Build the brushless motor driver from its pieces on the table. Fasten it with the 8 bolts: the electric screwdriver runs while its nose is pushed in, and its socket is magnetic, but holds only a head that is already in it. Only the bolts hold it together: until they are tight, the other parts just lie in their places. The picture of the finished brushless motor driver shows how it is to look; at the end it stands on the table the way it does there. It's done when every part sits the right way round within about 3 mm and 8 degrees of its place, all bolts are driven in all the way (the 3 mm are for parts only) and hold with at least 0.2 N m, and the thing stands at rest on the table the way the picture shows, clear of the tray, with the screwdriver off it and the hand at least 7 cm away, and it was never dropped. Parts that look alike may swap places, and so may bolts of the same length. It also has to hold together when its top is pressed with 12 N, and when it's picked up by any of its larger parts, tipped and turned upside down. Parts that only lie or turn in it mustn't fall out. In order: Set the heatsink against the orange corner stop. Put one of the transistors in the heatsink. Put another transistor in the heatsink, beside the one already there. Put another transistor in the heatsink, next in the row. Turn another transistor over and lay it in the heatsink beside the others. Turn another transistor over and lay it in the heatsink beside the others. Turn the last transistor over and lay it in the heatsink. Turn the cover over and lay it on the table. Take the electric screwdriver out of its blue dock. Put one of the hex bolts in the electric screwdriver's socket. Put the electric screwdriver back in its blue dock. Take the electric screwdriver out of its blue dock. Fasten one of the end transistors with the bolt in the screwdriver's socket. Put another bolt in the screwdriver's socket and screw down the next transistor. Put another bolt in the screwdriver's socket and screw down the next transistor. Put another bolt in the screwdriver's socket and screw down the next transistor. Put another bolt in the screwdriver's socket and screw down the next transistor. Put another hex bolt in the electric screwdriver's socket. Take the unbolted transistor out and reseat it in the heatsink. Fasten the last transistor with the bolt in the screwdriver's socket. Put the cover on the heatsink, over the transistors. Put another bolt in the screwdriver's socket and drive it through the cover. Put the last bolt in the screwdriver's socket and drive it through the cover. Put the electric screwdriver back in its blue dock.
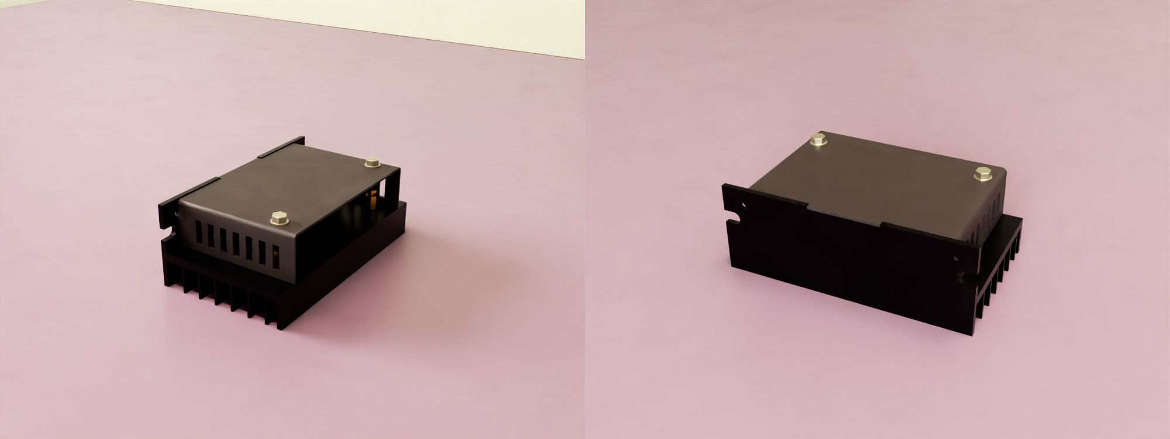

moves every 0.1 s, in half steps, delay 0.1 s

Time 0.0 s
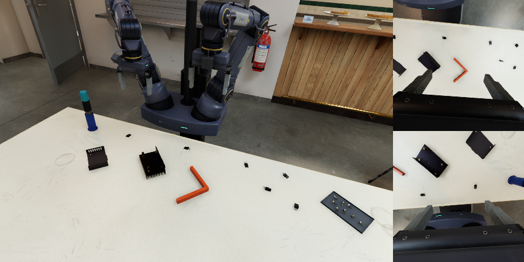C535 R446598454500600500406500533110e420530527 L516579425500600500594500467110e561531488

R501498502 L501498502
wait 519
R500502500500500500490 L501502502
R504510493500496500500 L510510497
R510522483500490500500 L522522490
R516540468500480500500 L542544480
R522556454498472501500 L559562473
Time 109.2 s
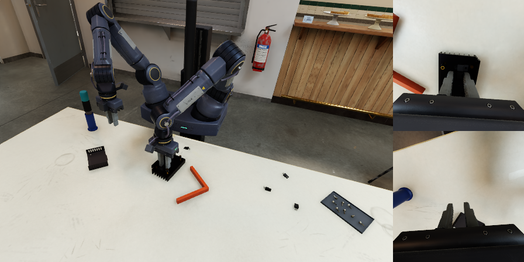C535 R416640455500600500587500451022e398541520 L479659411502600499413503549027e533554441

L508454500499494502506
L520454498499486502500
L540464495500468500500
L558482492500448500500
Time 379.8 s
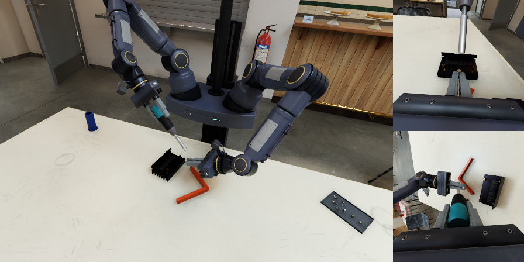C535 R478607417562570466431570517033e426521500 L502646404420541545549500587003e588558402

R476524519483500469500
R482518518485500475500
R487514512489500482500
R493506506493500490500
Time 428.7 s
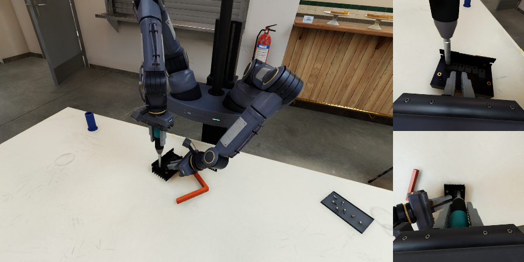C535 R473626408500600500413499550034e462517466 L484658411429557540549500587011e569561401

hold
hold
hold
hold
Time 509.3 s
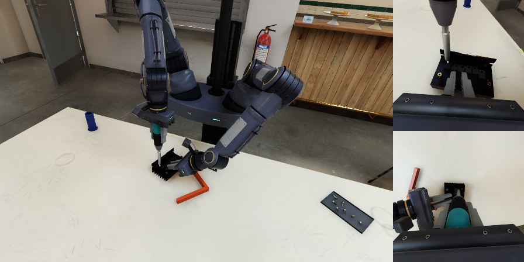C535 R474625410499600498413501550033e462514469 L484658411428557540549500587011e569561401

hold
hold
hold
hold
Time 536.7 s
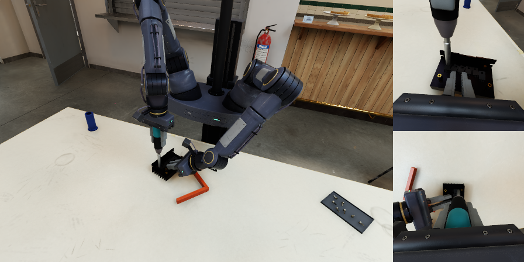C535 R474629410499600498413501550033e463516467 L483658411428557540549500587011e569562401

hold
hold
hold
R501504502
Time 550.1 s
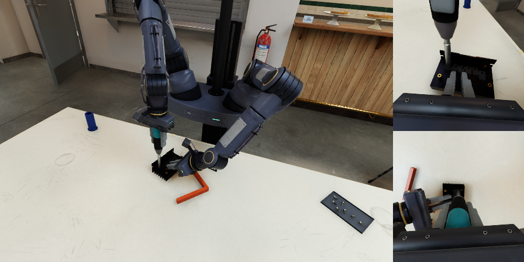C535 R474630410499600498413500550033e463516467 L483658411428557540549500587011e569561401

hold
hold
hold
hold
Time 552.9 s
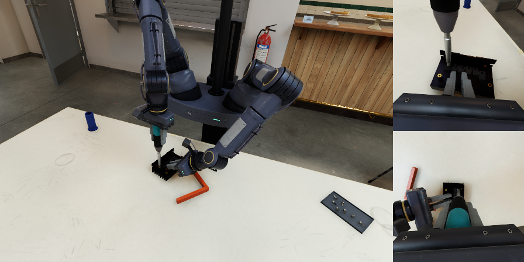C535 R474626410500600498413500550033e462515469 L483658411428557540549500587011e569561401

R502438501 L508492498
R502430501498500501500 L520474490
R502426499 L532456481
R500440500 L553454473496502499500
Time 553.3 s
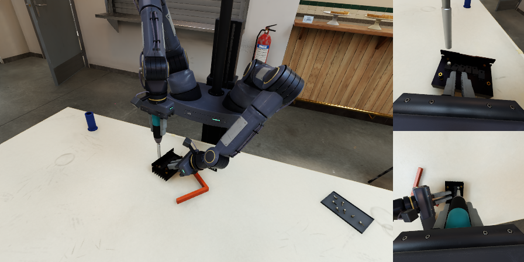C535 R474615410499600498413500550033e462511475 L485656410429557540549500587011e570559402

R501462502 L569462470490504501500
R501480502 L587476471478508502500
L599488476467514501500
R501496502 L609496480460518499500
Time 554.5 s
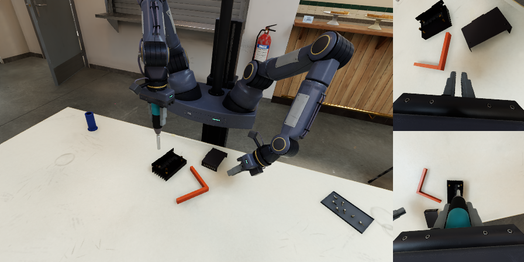C535 R474606410499600498413500550033e462509479 L546650394440578518574545550011e606537417

L612504479466526491500
L612502479466528489500
L611500479466528489500
L611502479467528486500
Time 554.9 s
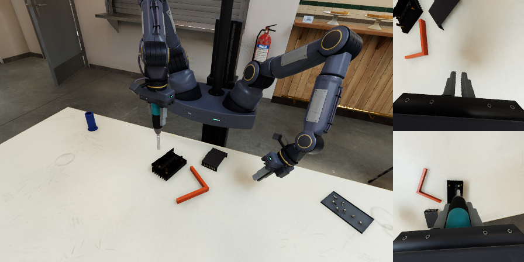C535 R474606410499600498413500550033e462509479 L569650389447585508584550523011e615534425

L612502479467528486500
L616502478469528486500
L618502477468528484500
L616502478470528483500
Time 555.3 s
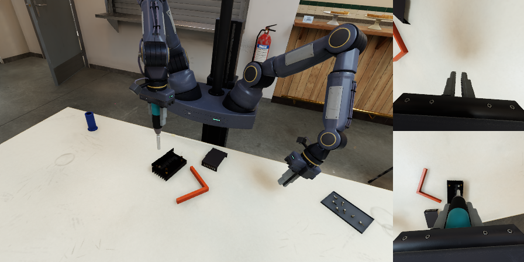C535 R474606410499600498413500550033e462509479 L590651385455589498589545498011e623534432

L616500478472530481500
L614498476472530481500
L611498475472530481500
L608500478474530480500
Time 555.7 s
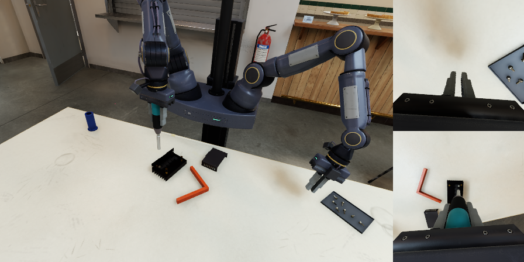C535 R474606410499600498413500550033e462509479 L615651380465593488590531471011e631536437

L605500481477530477500
L599504482477528477500
L581508485480524481500
L558512492488516487500
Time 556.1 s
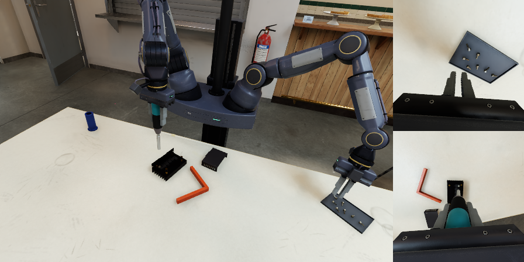C535 R474606410499600498413500550033e462509479 L640652375475594476583508445011e637540441

L530510496
L510506499
hold
hold
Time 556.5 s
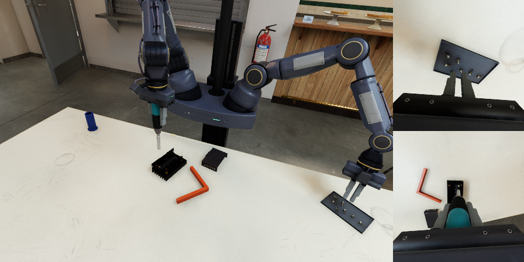C535 R474606410499600498413500550033e462509479 L648654373479594473579500439011e640544442

hold
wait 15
L499504502498498501500
L497512503498496501500
L495524504500494500500
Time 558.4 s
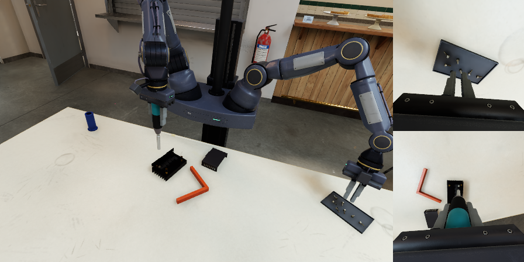C535 R474606410499600498413500550033e462509479 L648654373479594473579500439011e640544442

L495534504500494500500
L497532503499494498500
L499522504
L499508502500500500500
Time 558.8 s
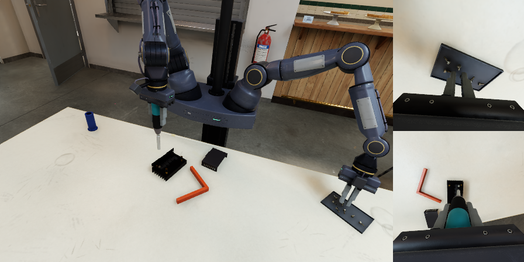C535 R474606410499600498413500550033e462509479 L647660373480594472582500443011e641548440

hold
hold
L499498502
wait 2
L499500502
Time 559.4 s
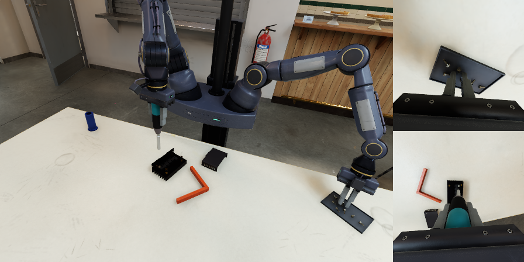C535 R474606410499600498413500550033e462509479 L647663374480594472582500443011e642549440

L499502502
L499506502
L499508502
L499506502
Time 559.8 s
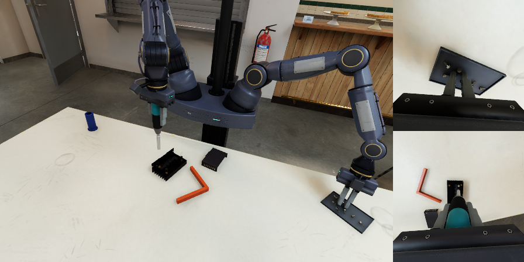C535 R474606410499600498413500550033e462509479 L647663374480594472582500443011e642550440

L499498502
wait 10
L498498501500500500489
hold
hold
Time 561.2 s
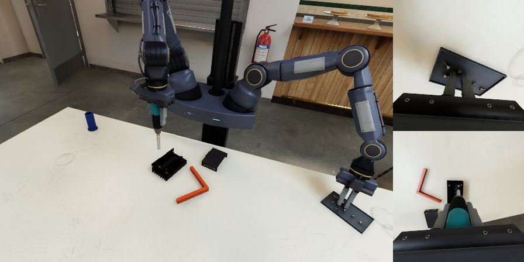C535 R474606410499600498413500550033e462509479 L647664374480594472582500443011e642550440

L501498502
hold
hold
L499496502
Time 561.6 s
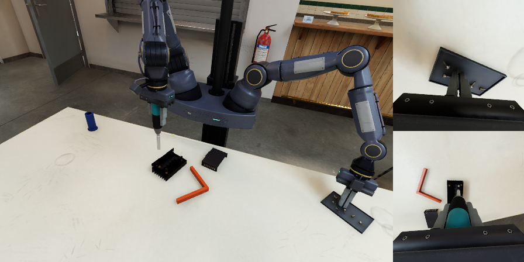C535 R474606410499600498413500550033e462509479 L647664373480594472582500443003e642550440

L499490502
L499482502
L499470504
L499460504
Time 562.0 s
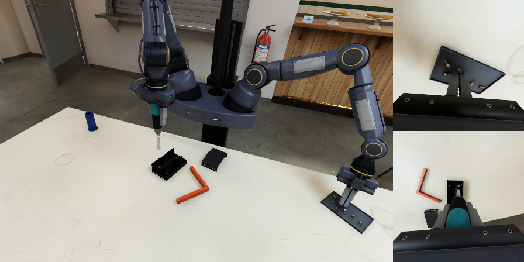C535 R474606410499600498413500550033e462509479 L647662374480594472582500443003e641549440

L499462504
L499472502
L498484501
hold
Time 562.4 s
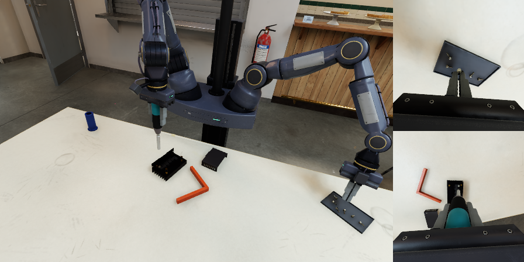C535 R474606410499600498413500550033e462509479 L647656374480594472582500443003e640544442

hold
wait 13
L494496502500498500500
L485492504501496502500
L464488506506492507500
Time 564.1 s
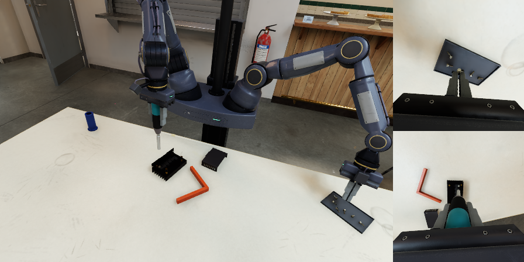C535 R474606410499600498413500550033e462509479 L646655374480594472583500444003e640543442

L436486510515484515500
L413488514522476521500
L395490517527472523500
L387492519531470522500
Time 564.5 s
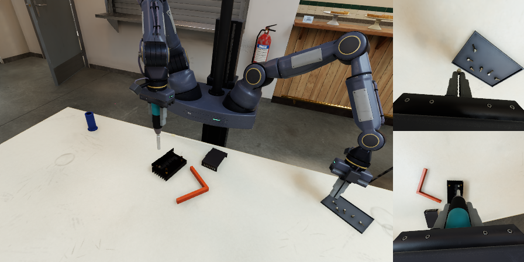C535 R474606410499600498413500550033e462509479 L632653376473594480589516456003e635540439

L385492518531470520500
L389492519531472520500
L389492521532472518500
L390494523534472517500
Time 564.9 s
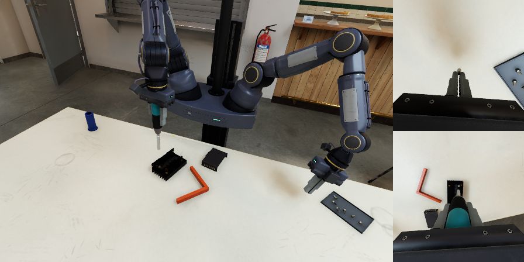C535 R474606410499600498413500550033e462509479 L609652379462592494591536482003e627536433

L389494521535472515500
L389494521535472515500
L389494519537474512500
L389494519539474512500
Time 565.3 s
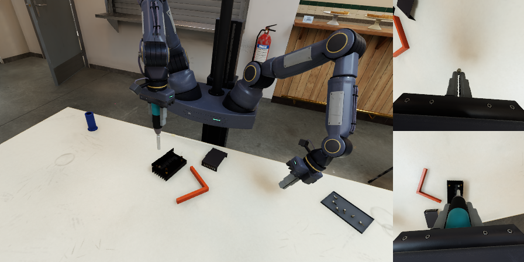C535 R474606410499600498413500550033e462509479 L586651383452587508588547511003e620536426

L393492520538476510500
L389492521538476510500
L391490520538476508500
L389490521539476506500
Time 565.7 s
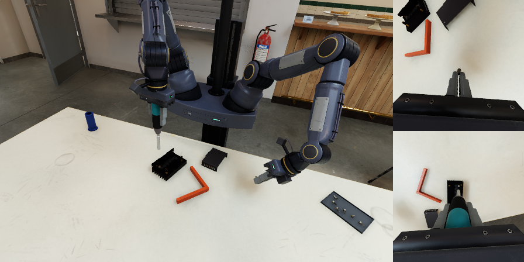C535 R474606410499600498413500550033e462509479 L566650386445581521581546536003e611539419

L393492520540478503500
L389492519542480503500
L388490517542480503500
L386488517544480502500
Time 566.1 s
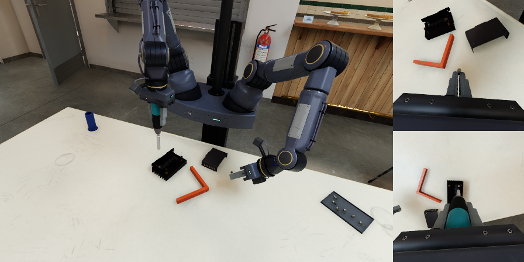C535 R474606410499600498413500550033e462509479 L540648390438570536571532563003e600543412

L386490517544482500500
R506496500500498500500 L391492520541484499500
R520496496500492500500 L399492526539486497500
R541496491500482500500 L413490531531490498500
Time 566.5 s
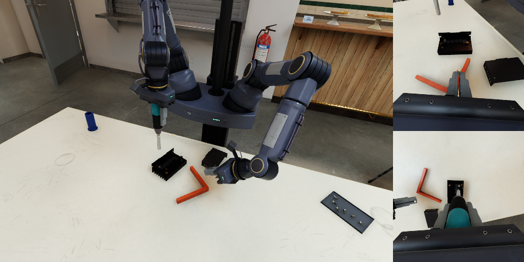C535 R474606410499600498413500549033e462509479 L520647393433558546563512577003e587550405

R566498483500472500500 L425492536
R587498477498466501500 L443496535504498501500
R597498475498462501500 L462498527
R585496478500468500500 L482498518
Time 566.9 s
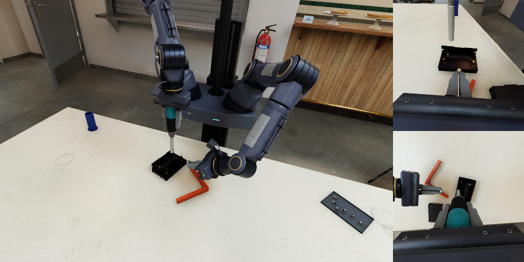C535 R489606406499600497405500530033e466510474 L503646401431552551560500580003e579553403

R564498482500476500500 L492498508
R535498490500486500500
R514498498 L499498502
R502496501498498499500
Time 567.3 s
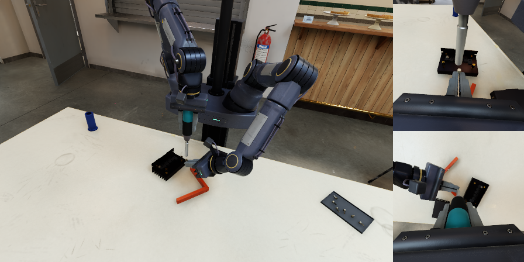C535 R501606402499600498401500515033e472513469 L501645402431552551560500580003e578553403

hold
R499496504500500500500
hold
hold
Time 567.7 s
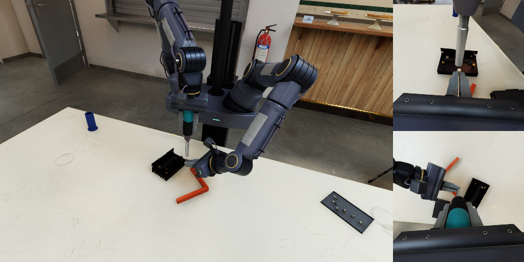C535 R501606402500600497401500515033e472513469 L501645402431552551560500580003e578553403

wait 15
R501498502
R499504502
R499510504500502500500
R500514506500504500500
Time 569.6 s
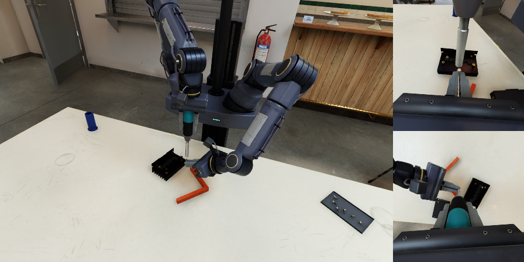C535 R501607402500600498401500515033e472513468 L501645402431552551560500580003e578553403

R502514506500504500500
R500512506
R499508504
hold
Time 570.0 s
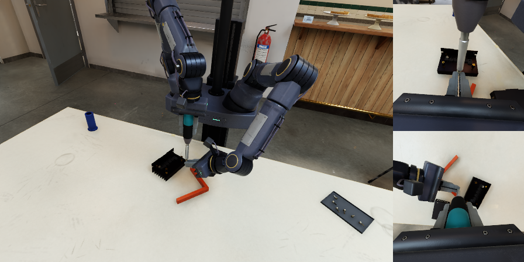C535 R501610403500600498401500517033e473514468 L501645402431552551560500580003e578553403

hold
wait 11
R499498502
R499500502
hold
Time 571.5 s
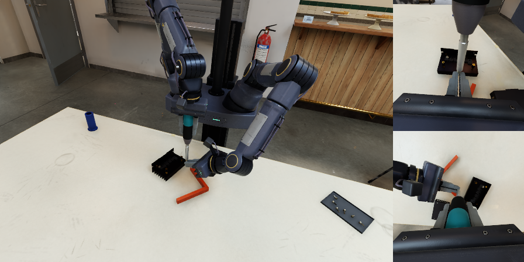C535 R501611403500600498401500517033e473514467 L501645402431552551560500580003e578553403

R499500502
hold
R501500502
hold
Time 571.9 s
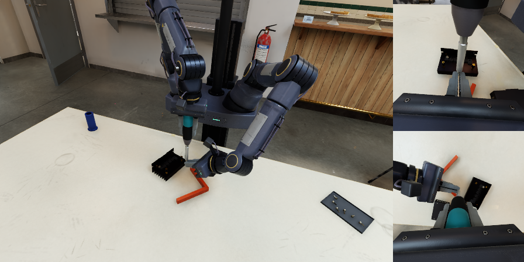C535 R501611403500600498401500517033e473514467 L501645402431552551560500580003e578553403

R499500502
hold
hold
L501498502
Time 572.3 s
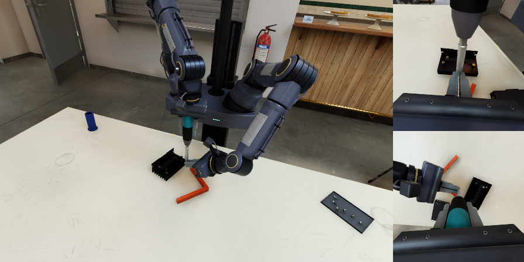C535 R501612403500600498401500517033e473514467 L501645402431552551560500580003e578553403

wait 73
L501500502500500500514
L499500502500500500508
hold
hold
hold
L501498502
hold
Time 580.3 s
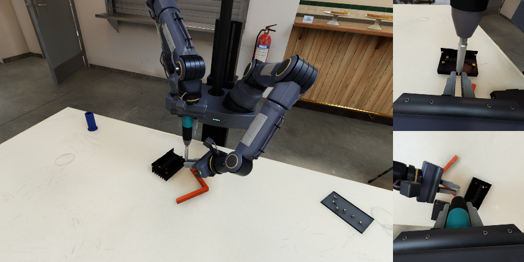C535 R501612403500600498401500517033e473514467 L501645402431552551560500580011e578553403

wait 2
R497492503
R491488505498502501500
R473486514500510500500
R451486524500522500500 L499498502
